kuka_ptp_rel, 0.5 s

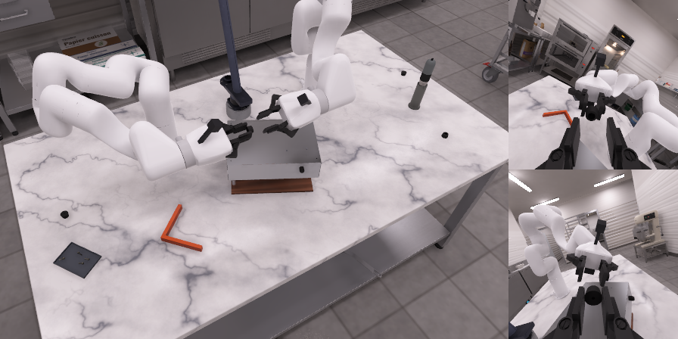R joints 69 -70 -82 153 33 49 -93, 394 -192 297, 4 100 3, 95 -3 -30, 22. L joints 10 0 22 135 110 67 -107, 397 -105 305, -4 -100 -5, -86 1 52, 35. Camera 1110 -552 1049, -58 33 -75, 49 87 0

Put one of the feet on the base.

R: PTP_REL {A1 0.35, A2 -0.45, A3 -0.01, A4 0.28, A5 0.46, A6 -0.57, A7 -0.34}
R: GRIP(0.3)
L: PTP_REL {A1 0.08, A2 0.21, A3 0.09, A4 -0.22, A5 0.08, A6 -0.18, A7 -0.03}
